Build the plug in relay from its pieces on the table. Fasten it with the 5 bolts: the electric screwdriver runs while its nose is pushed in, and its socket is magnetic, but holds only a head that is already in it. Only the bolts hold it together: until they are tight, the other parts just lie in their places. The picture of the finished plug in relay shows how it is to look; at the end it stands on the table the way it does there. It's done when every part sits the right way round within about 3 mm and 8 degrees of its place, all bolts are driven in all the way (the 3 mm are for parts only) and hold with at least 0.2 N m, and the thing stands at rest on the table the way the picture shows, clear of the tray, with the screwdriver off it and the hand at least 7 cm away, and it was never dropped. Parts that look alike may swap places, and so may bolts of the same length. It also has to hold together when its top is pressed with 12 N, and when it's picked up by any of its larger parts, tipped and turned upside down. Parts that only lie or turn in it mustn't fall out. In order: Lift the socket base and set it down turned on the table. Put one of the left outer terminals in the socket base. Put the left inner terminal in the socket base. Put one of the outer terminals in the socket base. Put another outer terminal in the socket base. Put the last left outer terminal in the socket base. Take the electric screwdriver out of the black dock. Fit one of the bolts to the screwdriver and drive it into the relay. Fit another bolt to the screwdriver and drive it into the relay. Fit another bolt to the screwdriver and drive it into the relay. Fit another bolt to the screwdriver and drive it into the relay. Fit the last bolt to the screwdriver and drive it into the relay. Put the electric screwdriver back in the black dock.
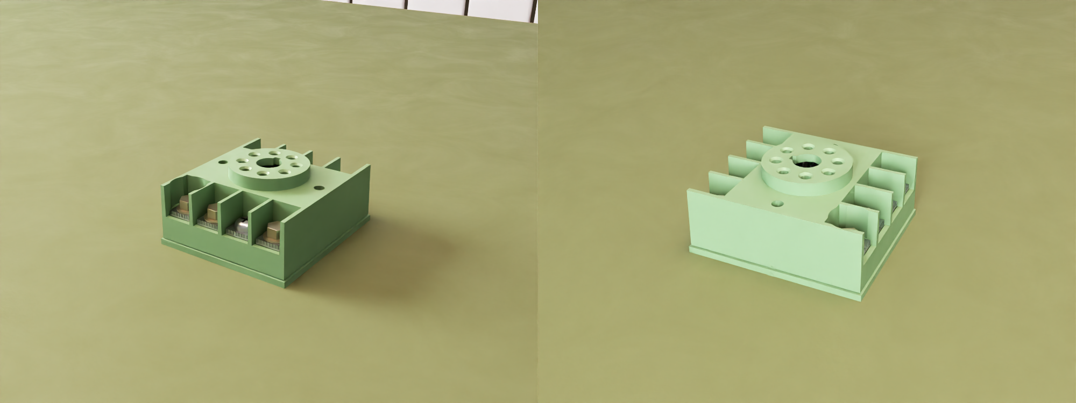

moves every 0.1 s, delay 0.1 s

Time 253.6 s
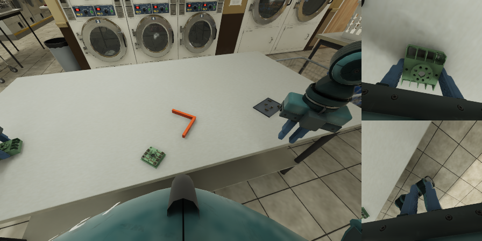C546 R576581309500600501588501452017e632531257 L328619323500600500447500585065e373545266 E501546

L525475498500502500500
L538478497500503500500
L545483496500504500500
L548488495500506499500
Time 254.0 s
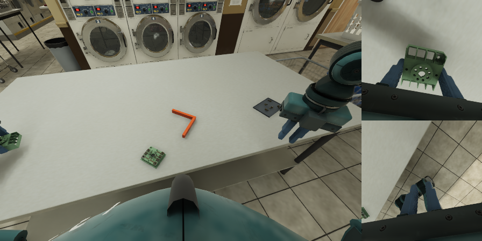C546 R576581309500600501588501452017e632531258 L339609322500600500449499586065e369540255 E501546

L549491496499508499500
L549492497499509499500
L549494498499510499500
L548495498500511499500
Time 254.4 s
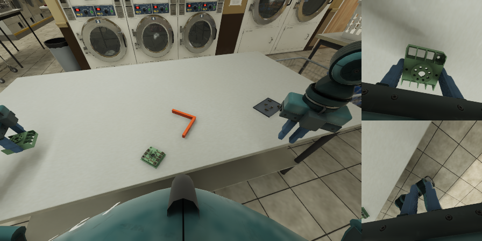C546 R576581309500600501588501452017e632531257 L360604321500600500459500591065e367539247 E501546

L548495497500511499500
L548495497500512499500
L547497497499513499500
L546498497499513500500e502495511
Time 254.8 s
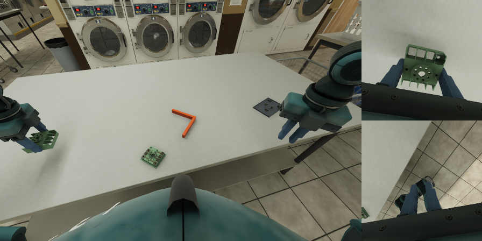C546 R576581309500600501588501452017e632531258 L381602320500600501475499597065e367539246 E501546

L546498497500513500500
L545497497500513499500
L546497498500513499500
L546498498500514499500e506495522
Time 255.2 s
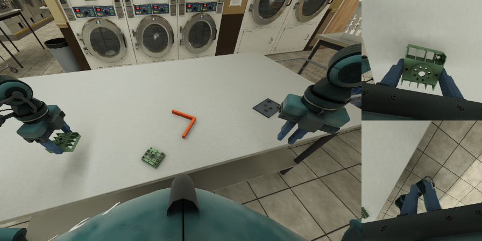C546 R576583309500600501588501452017e632532258 L401602318500600500495500600065e368539252 E501546

L546498497500514500500
L547498497500513500500
L546500497499512499500e512495530
Re500503500 L545501497500512499500
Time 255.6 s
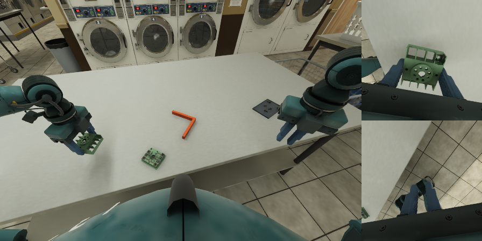C546 R576584309500600501588501452017e632532258 L422602317500600500516500599065e371539263 E501546

L546502497500512499500e517496532
L547503496500512500500
L549502497500510500500
L550505497500509499500e530498538
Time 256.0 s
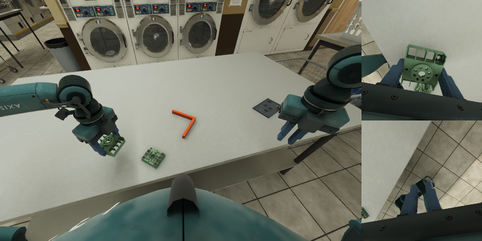C546 R576583309500600501588501452017e632532257 L442602316500600500533500594065e379536278 E501546

L549507498500508499500
L549509497500507500500
L547511497500506500500
L543512497500504499500e536505526
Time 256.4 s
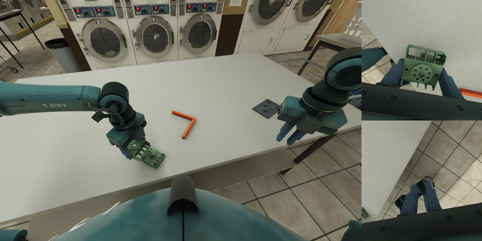C546 R576584309500600501588501452017e632532258 L464606315500600499545501589065e394538294 E501546

L532515497500502499500
L521516498
L510514499
L503510499
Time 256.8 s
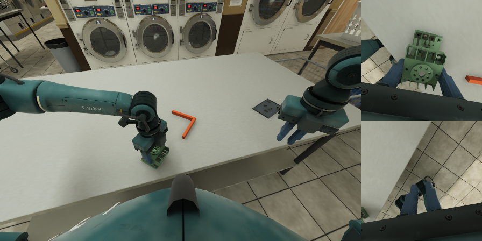C546 R576583309500600501588501452017e632532257 L479612314501600499549500587065e406540303 E501546

L500506499
hold
hold
hold
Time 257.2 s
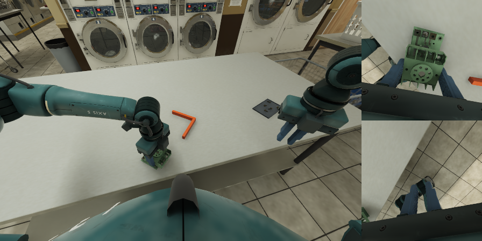C546 R576583309500600501588501452017e632532257 L480615313501600499548500587065e407542304 E501546

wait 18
L499500501
L495500503
L491499506
L488500508
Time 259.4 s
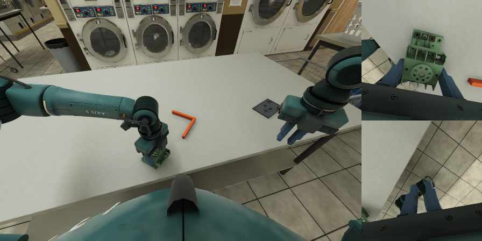C546 R576583309500600501588501452017e632532257 L478615314501600499549500587065e406542303 E501546

L487502508501501500500
L491505505
L496508503
L498508502
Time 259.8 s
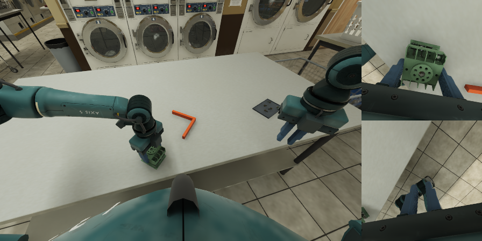C546 R576583309500600501588501452017e632532257 L474617317501600500549499587065e403542301 E501546

L499506500
L500504500
L501503500
L501502500
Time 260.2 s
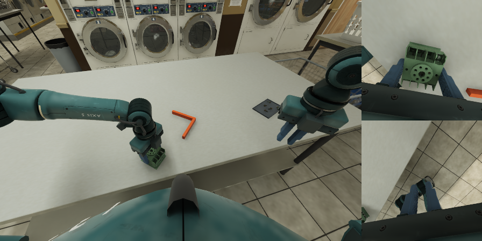C546 R576583309500600501588501452017e632532257 L474619317501600500549499587065e403544301 E501546

L500502499
hold
L500501500
hold
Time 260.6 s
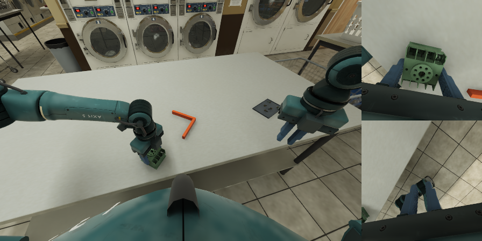C546 R576583309500600501588501452017e632532257 L474620317501600500549499587065e403544301 E501546

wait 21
L500501500
hold
L500502500
L500502500
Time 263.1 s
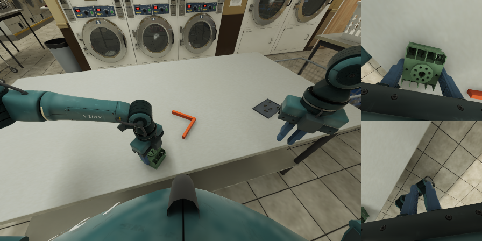C546 R576583309500600501588501452017e632532257 L474620317501600500549499587065e403544301 E501546

L500502500
L500502500
L500503500
hold
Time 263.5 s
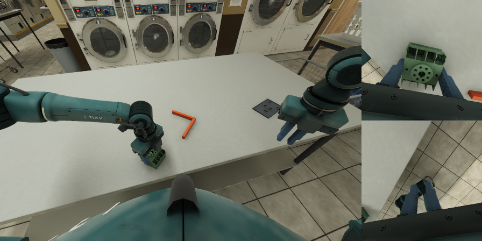C546 R576583309500600501588501452017e632532257 L474621317501600500549500587065e403545301 E501546

L500502500
L500502500
L500502500
L500502500
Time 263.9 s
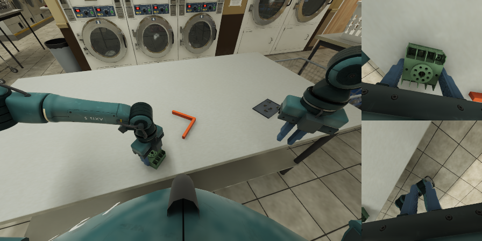C546 R576583309500600501588501452017e632532257 L474622317501600500549500587065e403545301 E501546

L500502500
L500502500
L500502500
L500502500
